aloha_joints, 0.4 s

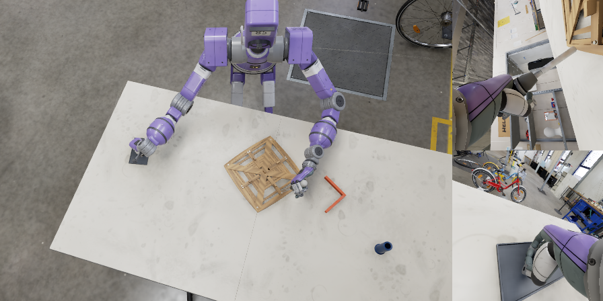R joints 66 33 14 58 -20 -106 98, 445 -608 -2, 5 -5 -100, -70 -71 0, 0, tips 18 41 105, 19 53 107, 7 45 63, -10 43 56. L joints 71 39 -43 84 -12 -6 -3, 735 196 154, 96 20 -22, -26 90 -34, 0, tips 35 -64 102, 20 -39 67, 6 -38 66, -10 -35 60. Torso joints 355. Base. Camera 1170 -88 1689, -40 -4 -92, -1 100 -3
[1.237, 0.676, -0.750, 1.467, -0.203, -0.097, -0.049, 0.00, 0.035, -0.064, 0.102, 0.020, -0.039, 0.067, 0.006, -0.038, 0.066, -0.010, -0.035, 0.060, 1.155, 0.579, 0.252, 1.016, -0.356, -1.845, 1.717, 0.00, 0.018, 0.041, 0.105, 0.019, 0.053, 0.107, 0.007, 0.045, 0.063, -0.010, 0.043, 0.056, 0.355, 0.000, 0.000, 0.000]

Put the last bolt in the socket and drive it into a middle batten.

[1.242, 0.680, -0.757, 1.470, -0.196, -0.102, -0.045, 0.00, 0.034, -0.064, 0.102, 0.021, -0.046, 0.058, 0.005, -0.046, 0.059, -0.010, -0.042, 0.053, 1.173, 0.553, 0.278, 0.999, -0.393, -1.924, 1.825, 0.00, 0.018, 0.044, 0.104, 0.019, 0.051, 0.106, 0.007, 0.044, 0.063, -0.010, 0.042, 0.056, 0.355, 0.000, 0.000, 0.000]
